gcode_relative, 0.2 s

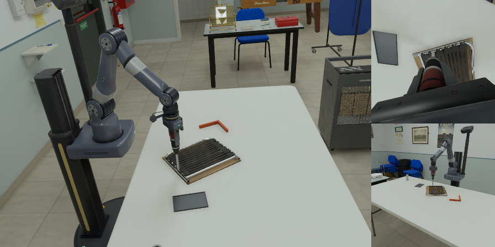R 435 -142 191, 0 0 -100, -59 81 0, 37. Base. Camera 680 -1421 986, -13 87 -48, 99 9 -10

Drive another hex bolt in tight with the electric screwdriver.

G91 G1 X-6.3 Y9.2 Z3.5 A0.0 B0.0 C-0.6 S0.4
